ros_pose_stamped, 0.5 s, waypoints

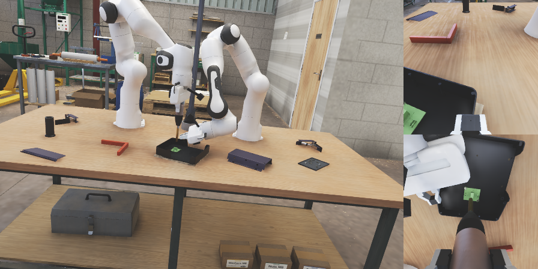R 432 -41 222, 1 1 -100, 98 -22 1, 37. L 344 -22 58, 0 -94 -34, -100 0 0, 0. Camera 1781 46 527, -95 2 -30, -1 99 10
right_pose: {position: {x: 0.4319, y: -0.0410, z: 0.2219}, orientation: {x: -0.782, y: -0.624, z: -0.005, w: 0.000}}
right_gripper: {position: 0.0371}
left_pose: {position: {x: 0.3442, y: -0.0217, z: 0.0578}, orientation: {x: 0.577, y: -0.579, z: 0.407, w: 0.407}}
left_gripper: {position: 0.0000}

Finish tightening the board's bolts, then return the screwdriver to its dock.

right_pose: {position: {x: 0.4243, y: -0.0242, z: 0.2084}, orientation: {x: -0.713, y: -0.701, z: -0.004, w: 0.002}}
right_gripper: {position: 0.0271}
left_pose: {position: {x: 0.3434, y: -0.0210, z: 0.0548}, orientation: {x: 0.579, y: -0.581, z: 0.404, w: 0.405}}
